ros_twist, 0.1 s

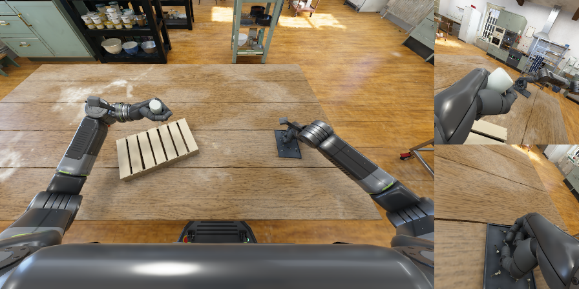R 492 -316 759, 8 16 -98, 89 -46 0, 2, tips 17 34 106, 18 60 108, 6 44 74, -10 40 66, -21 39 60. L 434 156 944, -44 -81 -39, -78 56 -29, 0, tips 36 -63 103, 20 -35 71, 5 -34 71, -9 -29 67, -21 -28 66. Base. Head 0 53. Camera 104 0 1322, 53 0 -85, 0 -100 0

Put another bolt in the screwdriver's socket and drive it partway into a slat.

right_twist: {linear: {x: 0.002, y: 0.004, z: -0.005}, angular: {x: 0.00, y: 0.00, z: 0.00}}
right_gripper: {position: 0.002}
right_thumb: {thumb_x: 0.000, thumb_y: 0.000, thumb_z: 0.000}
right_index: {index_x: 0.000, index_y: 0.000, index_z: 0.000}
right_middle: {middle_x: 0.000, middle_y: 0.000, middle_z: 0.000}
right_ring: {ring_x: 0.000, ring_y: 0.000, ring_z: 0.000}
right_little: {little_x: 0.000, little_y: 0.000, little_z: 0.000}
left_twist: {linear: {x: -0.002, y: 0.003, z: 0.000}, angular: {x: 0.00, y: 0.00, z: 0.00}}
left_gripper: {position: 0.000}
left_thumb: {thumb_x: 0.000, thumb_y: 0.000, thumb_z: 0.000}
left_index: {index_x: 0.000, index_y: 0.000, index_z: 0.000}
left_middle: {middle_x: 0.000, middle_y: 0.000, middle_z: 0.000}
left_ring: {ring_x: 0.000, ring_y: 0.000, ring_z: 0.000}
left_little: {little_x: 0.000, little_y: 0.000, little_z: 0.000}
cmd_vel: {linear: {x: 0.000, y: 0.000}, angular: {z: 0.00}}
head: {pan: 0.00, tilt: 0.00}
